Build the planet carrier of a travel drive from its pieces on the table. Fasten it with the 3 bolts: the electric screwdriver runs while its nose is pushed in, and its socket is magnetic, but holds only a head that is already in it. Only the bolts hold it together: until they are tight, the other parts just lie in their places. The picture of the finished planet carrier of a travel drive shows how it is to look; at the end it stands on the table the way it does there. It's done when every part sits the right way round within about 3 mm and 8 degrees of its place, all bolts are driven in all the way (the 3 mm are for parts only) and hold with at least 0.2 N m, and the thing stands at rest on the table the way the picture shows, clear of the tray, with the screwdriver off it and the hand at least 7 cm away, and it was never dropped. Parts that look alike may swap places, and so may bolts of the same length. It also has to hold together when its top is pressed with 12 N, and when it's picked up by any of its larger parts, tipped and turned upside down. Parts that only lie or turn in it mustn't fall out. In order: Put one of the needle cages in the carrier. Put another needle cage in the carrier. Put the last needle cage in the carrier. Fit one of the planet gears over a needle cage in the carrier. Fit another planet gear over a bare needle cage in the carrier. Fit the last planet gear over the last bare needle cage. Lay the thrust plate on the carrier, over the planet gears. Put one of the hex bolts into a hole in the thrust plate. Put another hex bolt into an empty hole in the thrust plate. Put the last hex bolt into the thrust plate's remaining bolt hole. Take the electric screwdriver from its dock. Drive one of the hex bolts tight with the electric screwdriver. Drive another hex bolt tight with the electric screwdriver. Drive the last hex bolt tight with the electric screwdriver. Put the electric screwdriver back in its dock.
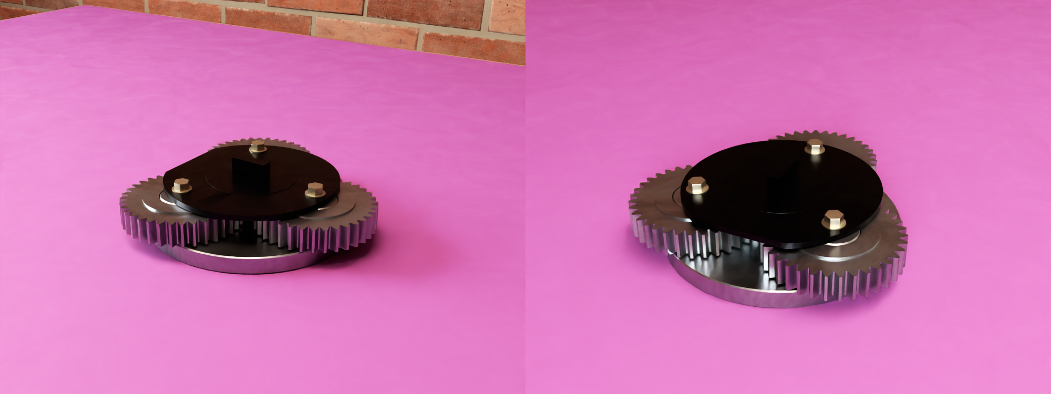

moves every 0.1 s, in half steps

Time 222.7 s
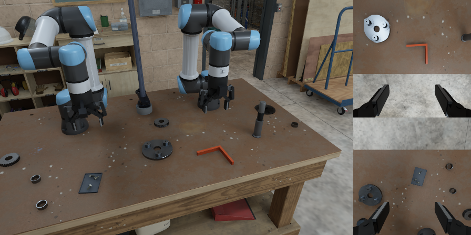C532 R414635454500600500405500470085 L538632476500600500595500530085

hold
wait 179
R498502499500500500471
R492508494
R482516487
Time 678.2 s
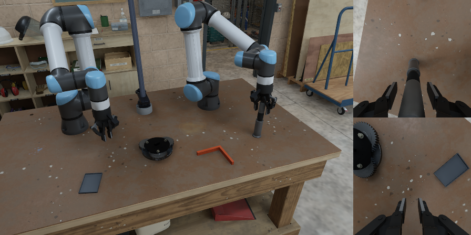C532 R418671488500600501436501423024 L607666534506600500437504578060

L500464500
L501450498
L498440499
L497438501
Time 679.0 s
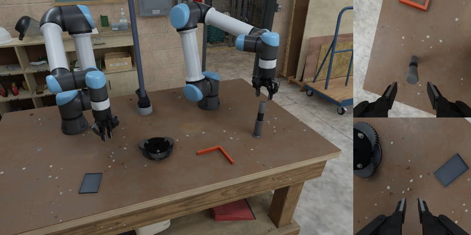C532 R418671488500600501436501423024 L607646535507600500437504578060

hold
hold
hold
hold
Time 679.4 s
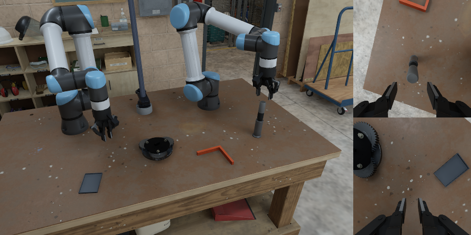C532 R418671488500600501436501423024 L607646535506600500437504578060

hold
hold
hold
hold
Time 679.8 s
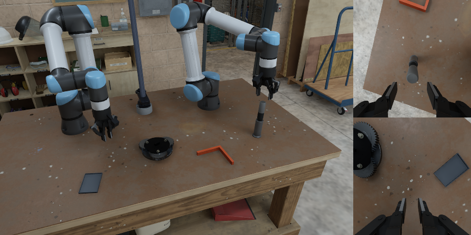C532 R418671488500600501436501423024 L607646535506600500437504578060

done
